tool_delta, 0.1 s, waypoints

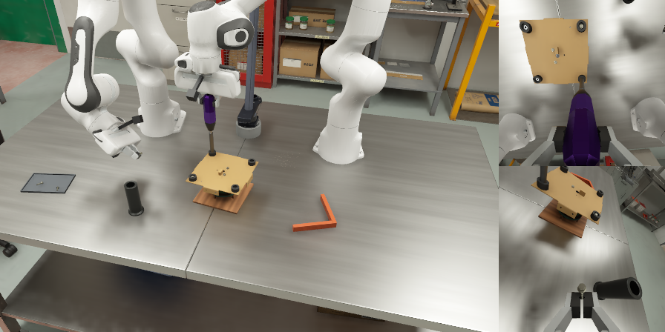R -356 765 1059, 74 56 -37, -11 -43 -90, 3. L -121 600 1109, 0 100 0, -93 0 37, 34. Camera 1653, 0 61 80, 100 -1 0

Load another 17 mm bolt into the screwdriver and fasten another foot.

R510499509496510514497 L499500500500500499466
